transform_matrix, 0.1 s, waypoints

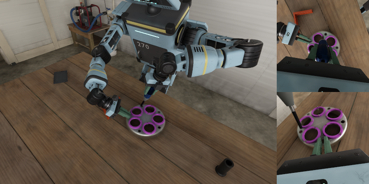R 525 129 49, -39 72 -58, 88 48 0, 10. L 431 198 191, 0 -32 -95, -71 67 -23, 33. Base. Camera 962 459 713, -63 -39 -67, -56 83 4
right matrix: -0.279 0.879 -0.386 0.525 0.509 0.477 0.717 0.129 0.814 0.004 -0.581 0.049; gripper: 0.010
left matrix: -0.706 -0.708 0.002 0.431 -0.671 0.669 -0.319 0.198 0.225 -0.227 -0.948 0.191; gripper: 0.033
base: 0.000 0.000 0.000

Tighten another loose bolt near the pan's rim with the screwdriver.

right matrix: -0.288 0.872 -0.396 0.525 0.515 0.490 0.704 0.127 0.808 -0.001 -0.590 0.043
left matrix: -0.705 -0.709 -0.005 0.413 -0.692 0.690 -0.211 0.197 0.153 -0.145 -0.977 0.196; gripper: 0.000
